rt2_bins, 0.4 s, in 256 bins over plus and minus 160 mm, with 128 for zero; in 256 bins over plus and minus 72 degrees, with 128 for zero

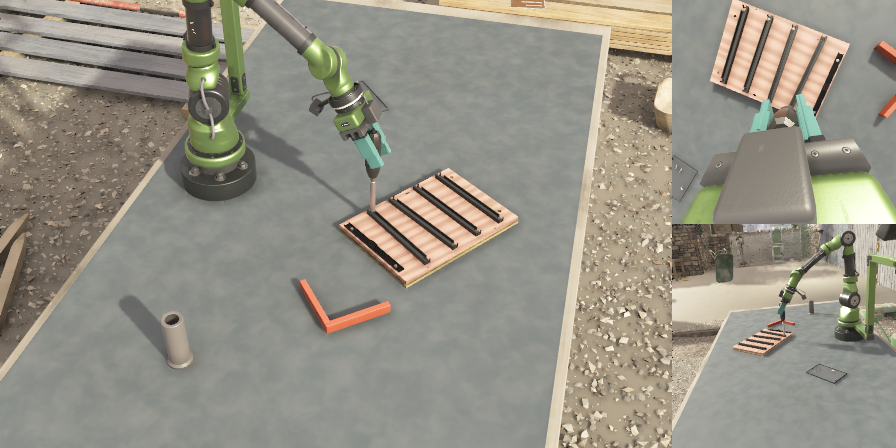R 383 -47 174, 48 -4 -88, -8 -100 0, 34. Camera 716 -1380 1203, -23 71 -66, 96 29 -2

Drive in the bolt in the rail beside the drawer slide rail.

0 128 125 126 128 128 128 255
